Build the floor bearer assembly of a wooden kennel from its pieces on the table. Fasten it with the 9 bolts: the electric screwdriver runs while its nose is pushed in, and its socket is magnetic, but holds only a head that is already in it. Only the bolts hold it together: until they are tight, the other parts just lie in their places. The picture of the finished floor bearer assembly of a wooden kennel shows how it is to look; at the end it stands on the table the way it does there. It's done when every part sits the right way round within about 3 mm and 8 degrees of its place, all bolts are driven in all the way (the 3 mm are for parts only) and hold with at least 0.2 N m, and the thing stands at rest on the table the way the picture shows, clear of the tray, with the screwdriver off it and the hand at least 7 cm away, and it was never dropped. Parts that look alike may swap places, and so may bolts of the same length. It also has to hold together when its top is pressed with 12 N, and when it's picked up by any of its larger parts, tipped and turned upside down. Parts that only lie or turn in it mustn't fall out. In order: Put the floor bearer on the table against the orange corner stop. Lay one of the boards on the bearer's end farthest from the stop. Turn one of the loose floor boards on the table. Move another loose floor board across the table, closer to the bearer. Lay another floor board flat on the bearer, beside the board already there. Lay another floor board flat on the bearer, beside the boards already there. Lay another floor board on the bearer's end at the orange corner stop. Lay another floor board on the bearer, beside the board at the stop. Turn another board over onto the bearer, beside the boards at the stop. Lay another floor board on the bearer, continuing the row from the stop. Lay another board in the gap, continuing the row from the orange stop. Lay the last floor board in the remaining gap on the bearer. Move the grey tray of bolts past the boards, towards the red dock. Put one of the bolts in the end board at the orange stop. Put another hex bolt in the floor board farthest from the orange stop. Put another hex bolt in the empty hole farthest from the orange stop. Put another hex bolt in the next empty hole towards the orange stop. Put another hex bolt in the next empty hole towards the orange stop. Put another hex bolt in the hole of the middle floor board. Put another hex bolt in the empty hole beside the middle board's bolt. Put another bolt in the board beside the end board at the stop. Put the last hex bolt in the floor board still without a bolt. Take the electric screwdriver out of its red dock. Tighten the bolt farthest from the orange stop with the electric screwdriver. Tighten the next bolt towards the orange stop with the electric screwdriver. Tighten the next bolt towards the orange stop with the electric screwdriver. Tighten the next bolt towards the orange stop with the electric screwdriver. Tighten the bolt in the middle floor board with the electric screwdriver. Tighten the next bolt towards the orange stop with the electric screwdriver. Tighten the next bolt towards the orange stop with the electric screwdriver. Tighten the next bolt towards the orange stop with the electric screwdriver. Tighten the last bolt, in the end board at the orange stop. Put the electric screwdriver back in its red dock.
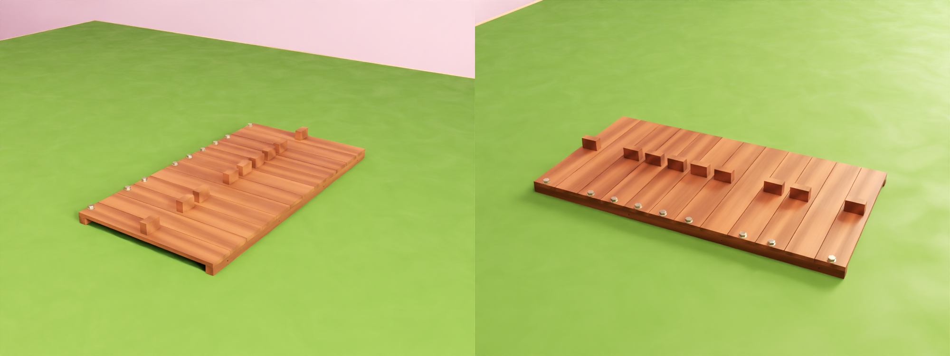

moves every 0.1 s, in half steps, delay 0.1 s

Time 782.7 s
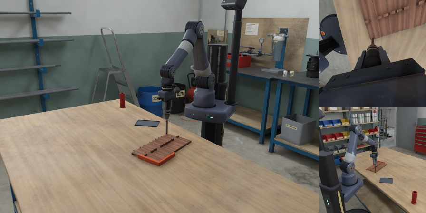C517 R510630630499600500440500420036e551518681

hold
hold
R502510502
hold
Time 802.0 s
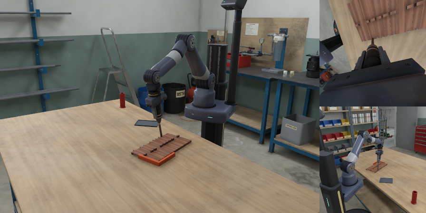C517 R497630613516596523442528423036e534540659

R489506483513502489500
R493504488509500491500
R496500494506500494500
R498496498
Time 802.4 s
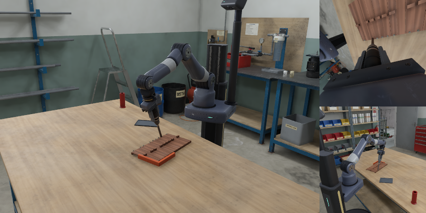C517 R495632609524592532444540427036e530549653

R502492500
R504490504496500502500
R507486508492500507500
R511478513485500513500
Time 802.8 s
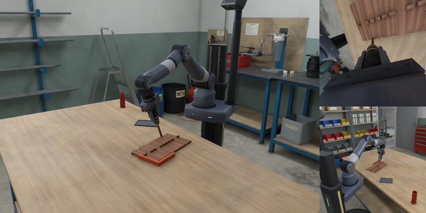C517 R495631609523592531444538427036e531546655

R515476515477500518500
R515478515475500518500
R513482513477500516500
R513488509481500515500
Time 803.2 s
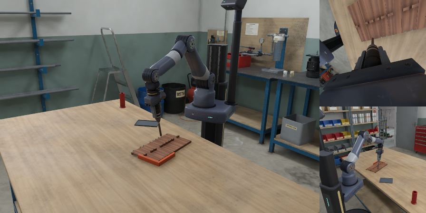C517 R498627612511598515440519422036e539532665

R510492507483500513500
R510492505485498511500
R506492504489500509500
R504494500492500505500
